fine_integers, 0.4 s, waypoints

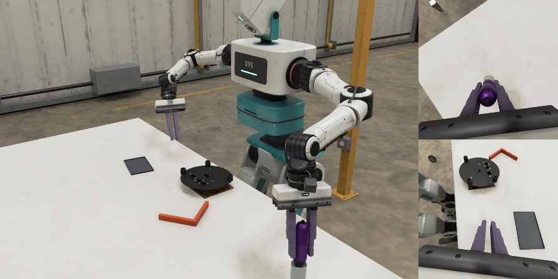R 365 -234 102, 16 52 -84, 96 -29 0, 12. L 478 659 128, 8 16 -98, 92 -39 1, 33. Base. Camera 1080 1237 751, -48 -79 -38, -85 52 -2
36539,-23427,10175,-21921,-16161,-6475,1233,47765,65947,12838,-25375,-16734,-2374,3327,0,0,0

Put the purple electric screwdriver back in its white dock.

36510,-23442,10181,-21922,-16141,-6505,1233,47688,65956,12636,-25382,-16738,-2373,6227,-1,4,5
